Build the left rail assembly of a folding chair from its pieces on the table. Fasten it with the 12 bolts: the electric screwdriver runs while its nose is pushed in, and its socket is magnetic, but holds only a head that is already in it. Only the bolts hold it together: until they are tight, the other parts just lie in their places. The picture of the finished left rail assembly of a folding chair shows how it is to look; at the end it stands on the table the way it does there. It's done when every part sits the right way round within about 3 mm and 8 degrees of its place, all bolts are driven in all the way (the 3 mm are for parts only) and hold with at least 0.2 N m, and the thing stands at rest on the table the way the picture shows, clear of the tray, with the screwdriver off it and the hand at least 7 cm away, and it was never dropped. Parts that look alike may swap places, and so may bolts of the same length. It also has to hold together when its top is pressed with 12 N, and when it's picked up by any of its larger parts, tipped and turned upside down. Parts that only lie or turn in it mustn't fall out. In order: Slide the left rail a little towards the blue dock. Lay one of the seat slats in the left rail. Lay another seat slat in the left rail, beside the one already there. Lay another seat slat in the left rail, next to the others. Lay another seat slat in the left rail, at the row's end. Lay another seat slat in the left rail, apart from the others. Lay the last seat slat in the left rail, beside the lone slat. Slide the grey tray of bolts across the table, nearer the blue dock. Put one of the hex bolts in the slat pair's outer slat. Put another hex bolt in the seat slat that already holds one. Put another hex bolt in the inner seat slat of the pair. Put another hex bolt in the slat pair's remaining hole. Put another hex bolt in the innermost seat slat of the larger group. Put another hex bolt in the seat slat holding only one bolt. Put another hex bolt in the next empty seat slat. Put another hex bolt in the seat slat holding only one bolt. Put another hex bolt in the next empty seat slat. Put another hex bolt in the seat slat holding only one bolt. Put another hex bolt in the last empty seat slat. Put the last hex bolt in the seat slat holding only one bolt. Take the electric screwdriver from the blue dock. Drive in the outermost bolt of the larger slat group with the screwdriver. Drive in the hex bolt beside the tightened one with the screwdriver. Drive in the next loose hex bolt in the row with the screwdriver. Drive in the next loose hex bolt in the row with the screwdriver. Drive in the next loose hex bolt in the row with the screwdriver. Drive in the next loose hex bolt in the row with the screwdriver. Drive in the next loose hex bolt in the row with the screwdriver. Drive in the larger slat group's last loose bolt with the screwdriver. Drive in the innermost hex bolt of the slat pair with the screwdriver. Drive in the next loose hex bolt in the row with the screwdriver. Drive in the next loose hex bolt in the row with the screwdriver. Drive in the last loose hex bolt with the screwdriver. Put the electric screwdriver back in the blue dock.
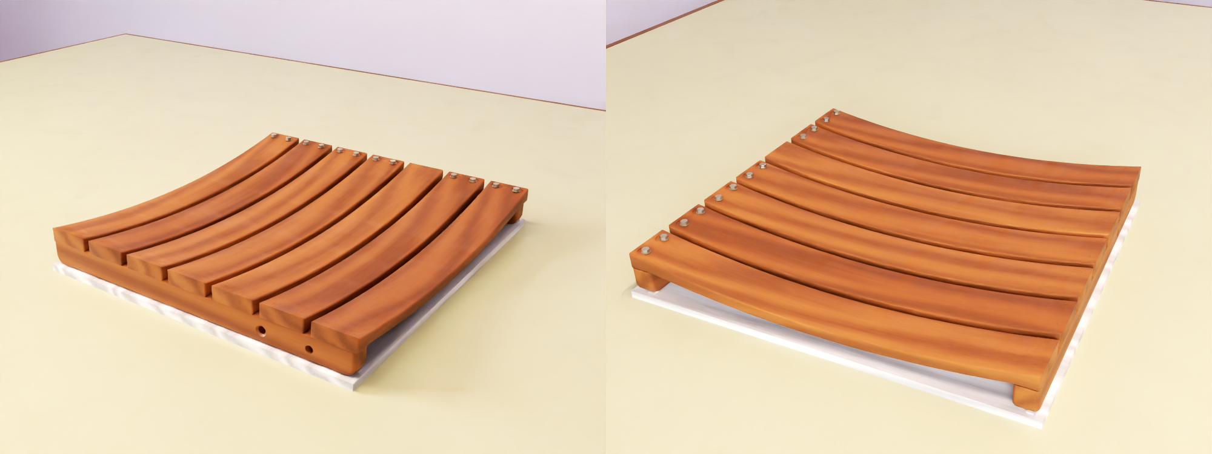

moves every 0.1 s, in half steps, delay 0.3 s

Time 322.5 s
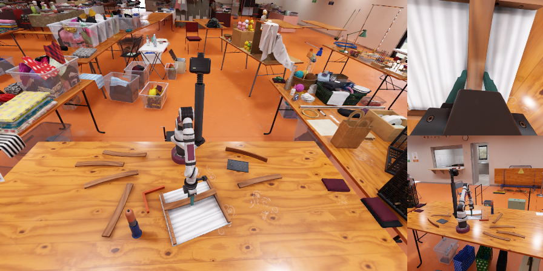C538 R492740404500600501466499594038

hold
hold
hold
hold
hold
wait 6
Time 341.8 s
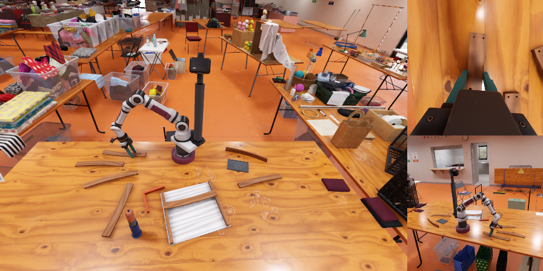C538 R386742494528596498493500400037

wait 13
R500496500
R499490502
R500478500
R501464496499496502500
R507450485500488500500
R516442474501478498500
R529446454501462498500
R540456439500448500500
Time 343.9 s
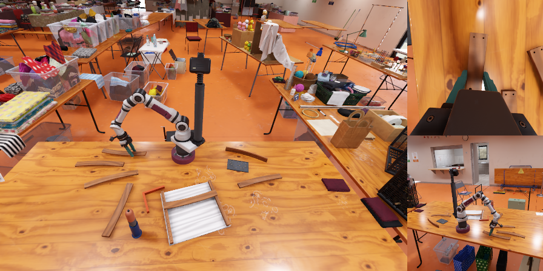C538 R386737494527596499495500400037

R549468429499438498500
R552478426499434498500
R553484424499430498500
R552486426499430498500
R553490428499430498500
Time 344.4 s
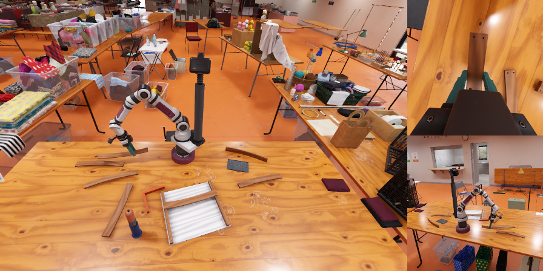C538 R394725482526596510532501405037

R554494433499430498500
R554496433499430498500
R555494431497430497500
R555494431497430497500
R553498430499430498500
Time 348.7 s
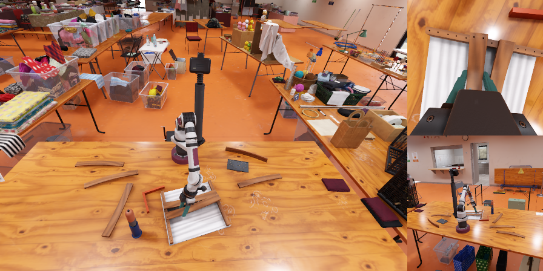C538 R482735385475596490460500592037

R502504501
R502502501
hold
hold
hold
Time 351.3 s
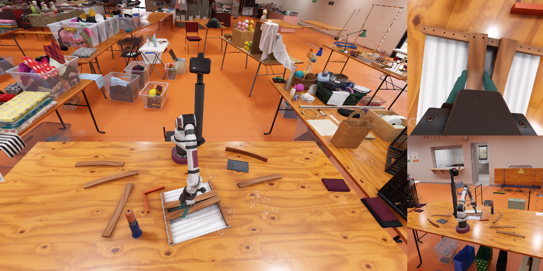C538 R482738385475596490461500592037

R500500500500500500513
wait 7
R500490500
R501478498
R497476491498500501500
R490482478493500502500
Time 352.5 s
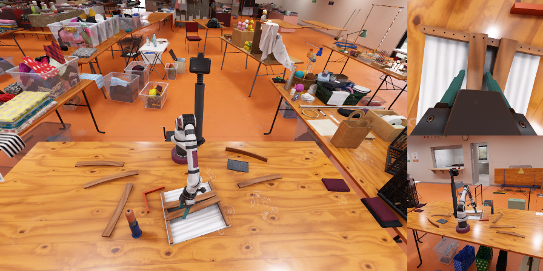C538 R482738385475596490461500592050

R480486456486500506500
R471488437477502508500
R467486429474502511500
R469482430474502511500
R477490447479502508500
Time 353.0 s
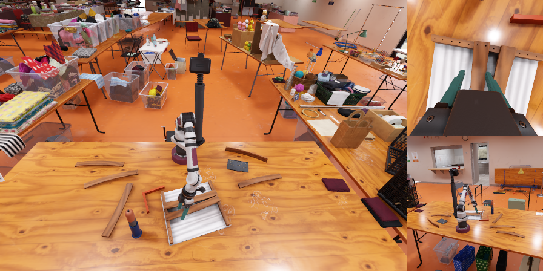C538 R480733380474595485461504592050

R485502466486502504500
R491510487
R494512500498502501500
R493510510499504502500
R490506518500506500500
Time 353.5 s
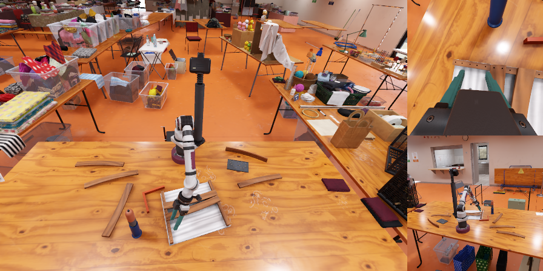C538 R473731366467589468462518591050

R487502521500508500500
R488502519500508500500
R491502514500506500500
R495500509
R496498505500502500500
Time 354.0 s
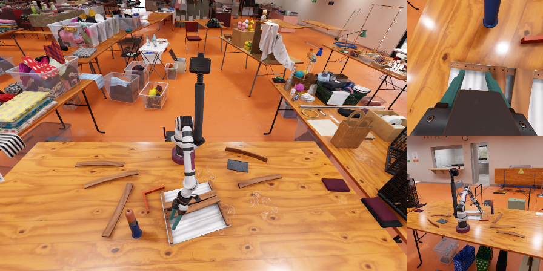C538 R471733368465588469466519592050

hold
R500500500
hold
hold
hold
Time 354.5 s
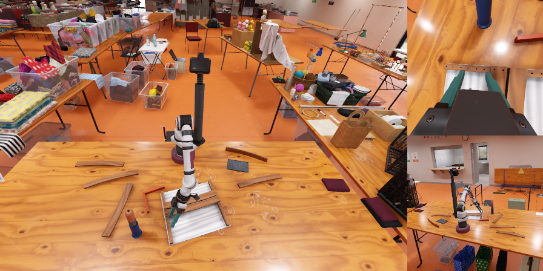C538 R469733371464588470468519593050

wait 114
R501496498
R501490498
R498482499501502498500
R488476507501510496522
R474472517502520492500
R457476531504530489500
R442484545507544485500
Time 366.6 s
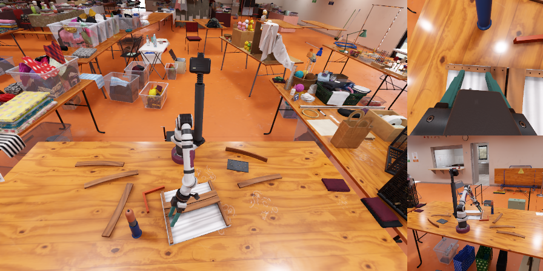C538 R469730371465589470470519593050

R433492555508554481500
R427496561507562477500
R424500563505564476500
R425500561505564476500
R429502560503564476500
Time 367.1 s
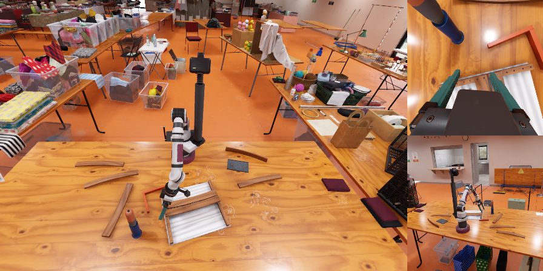C538 R455726381469594486508517598072

R432500559501564475500
R434500557501564475500
R436500553501564477500
R434500551499564477500
R435500549497564476500
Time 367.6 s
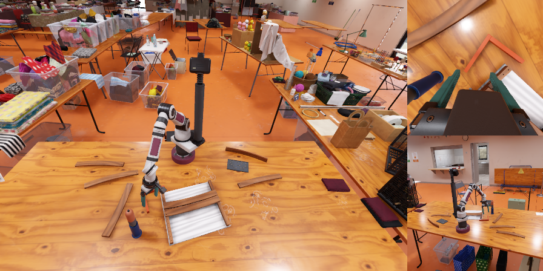C538 R437725396489599501563506577072

R435500547495564475500
R438500546494562477500
R436500545492562477500
R436498545491564476500
R434496545490562478500
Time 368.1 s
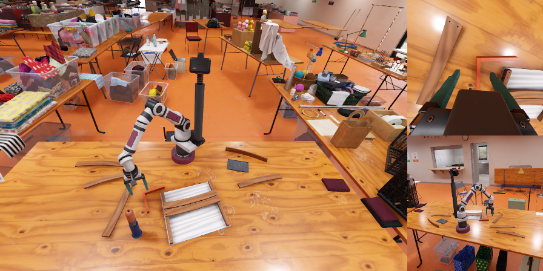C538 R420725409513599497595489529072

R432498544488562478500
R430498543486562477500
R426498544484562478500
R424496544481560480500
R424496544481560480500
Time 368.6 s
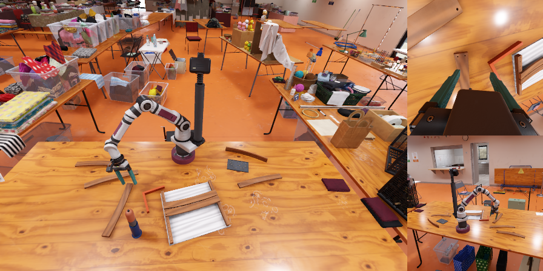C538 R400725422528592472589464471072

R424494544479560481500
R421494545476560482500
R423496546476556484500
R431496542479550485500
R441498534483540488500
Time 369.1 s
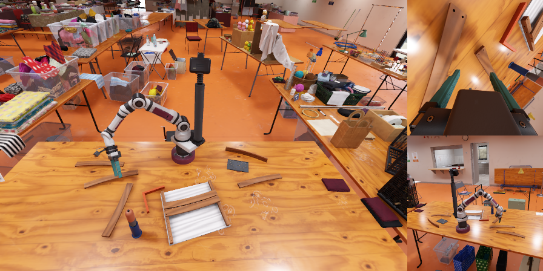C538 R382723433522580444558443442072

R459498523487528494500
R478498512492516498500
R490498505
hold
hold
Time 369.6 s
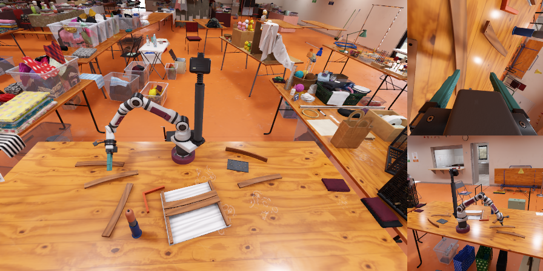C538 R366722442506567426527428437072

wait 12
R500502500
R502508499
R503514497
R504526495
R504538495
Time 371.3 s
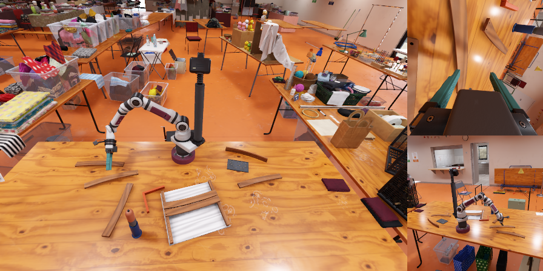C538 R366722442506567426527428437072

R505540491
R505536489
R505524489
R504512489
R503506490
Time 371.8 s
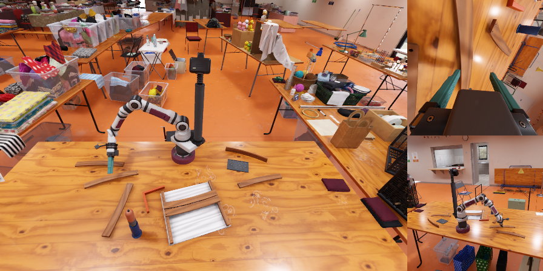C538 R367730441506567426527427437072

R502502492
hold
hold
R502500501500502500460
R502500501500502500460
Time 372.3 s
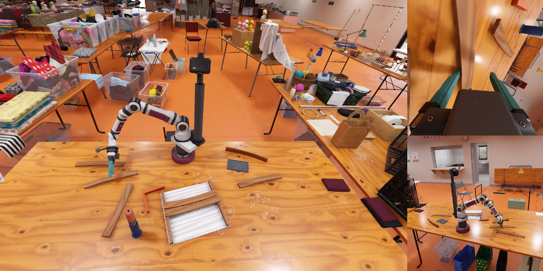C538 R368733438506567426527428437072

R500500500500500500460
R498500499500500500460
R500500500500500500460
R500500500500500500460
R500500500
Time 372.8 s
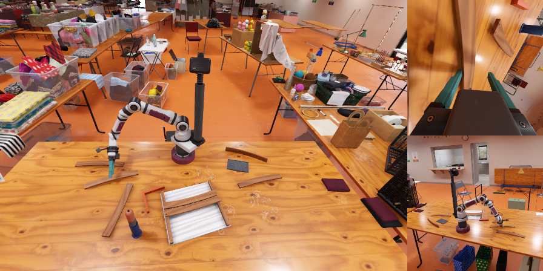C538 R368733438505567426527428436055

hold
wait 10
R500498500
R500492500
R500482500502500501500
R502472501503500503500
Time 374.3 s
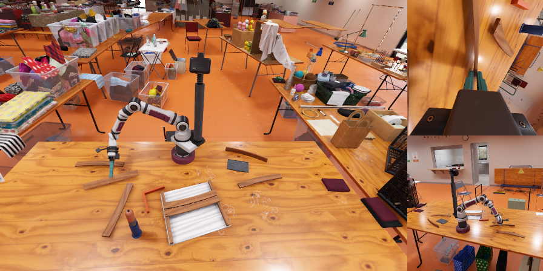C538 R368733438505567426527428436008

R504464501508500509500
R505460504512500514500
R509464505522500523500
R513472506532498533500
R517482507538496539500
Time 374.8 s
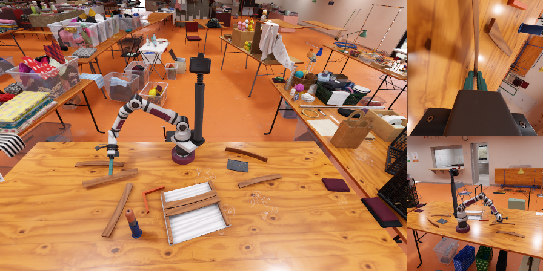C538 R369728438503569428529431434008

R519490508540494539500
R520494508543490538500
R520496508543486538500
R519498508543482536500
R517502507544478534500
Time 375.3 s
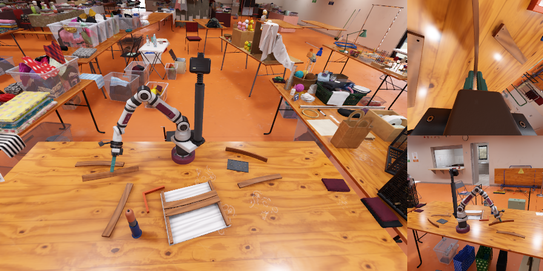C538 R372721440480584450546463420008

R517504507544474534500
R518506510543474532500
R519510508545474531500
R519514508545476531500
R517522507544478528500
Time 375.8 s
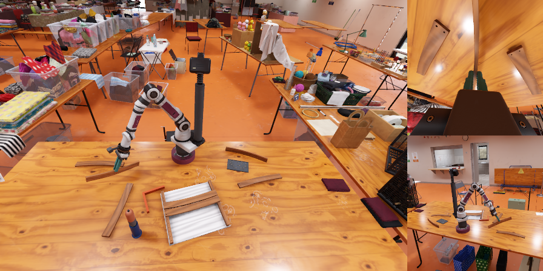C538 R377721442455587481566518427008

R515530505542482526500
R511538504536486519500
R510542503528488513500
R506540500517492507500
R504534499
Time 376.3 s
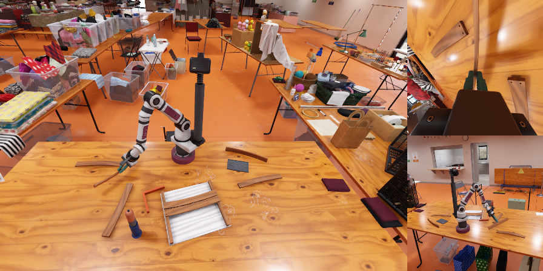C538 R382726443437577501568557454008

R502522501
R500512500
R500504500500500500500
R500504500
hold
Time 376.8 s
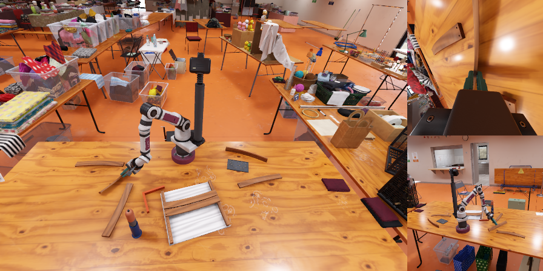C538 R383735443431572507567566466008

hold
hold
hold
hold
hold
R499504502501500498536
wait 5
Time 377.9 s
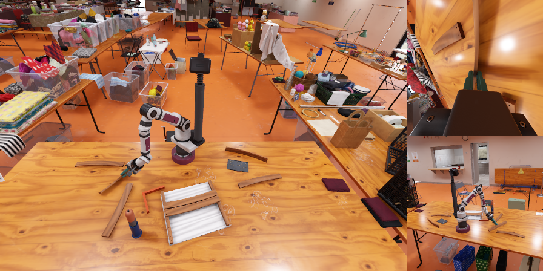C538 R383736443431572508566567467008

hold
R502500499
R505500497
R507500496
R510498495
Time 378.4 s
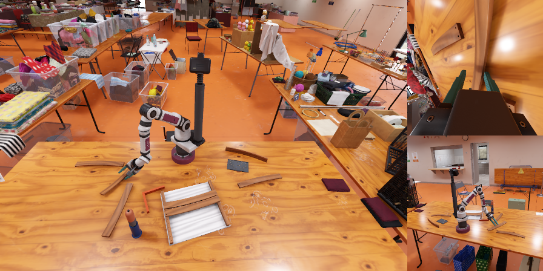C538 R383736444431572508567567467044

R512492493
R515486492498500499500
R514480494497500497500
R512474495494498494512
R509474499488496490500
